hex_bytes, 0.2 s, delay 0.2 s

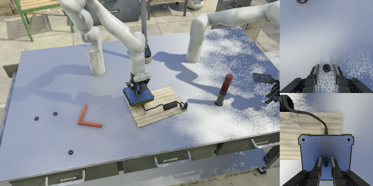R -8 940 873, 1 100 -2, -92 0 -40, 20. L 752 1015 889, -32 94 11, 32 0 95, 36. Camera 1064, 0 74 67, 100 0 0

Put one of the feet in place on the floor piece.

800800800800800800C2F7E17FF8418008008009FB
